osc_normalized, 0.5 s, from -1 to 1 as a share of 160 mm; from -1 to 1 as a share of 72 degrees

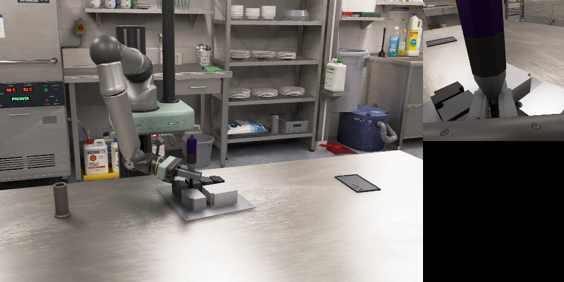R 494 107 80, 53 83 -16, 84 -54 2, 10. Base. Camera 1755 -285 595, -90 31 -29, 32 95 2

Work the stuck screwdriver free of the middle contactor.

[0.000, 0.000, 0.000, 0.000, 0.000, 0.000, 1.00, 0.000, 0.000, 0.000]
